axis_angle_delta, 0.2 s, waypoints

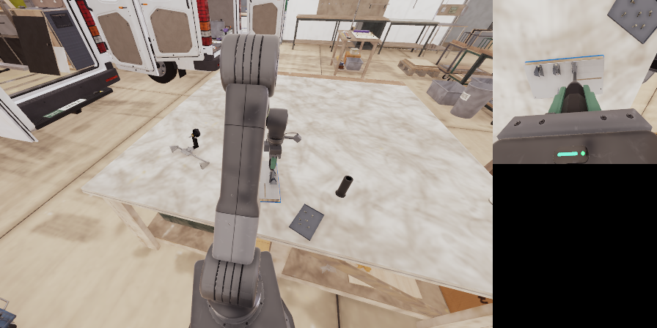R 518 -212 159, 0 0 -100, -98 18 0, 32. Base. Camera -87 -12 736, 73 -10 -68, -13 -99 0

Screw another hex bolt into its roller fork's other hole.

position: 0.1 0.0 0.0; rotation: 0.89 -0.45 -0.02 0.7; gripper: 2.3
base: 0.0 0.0 0.0
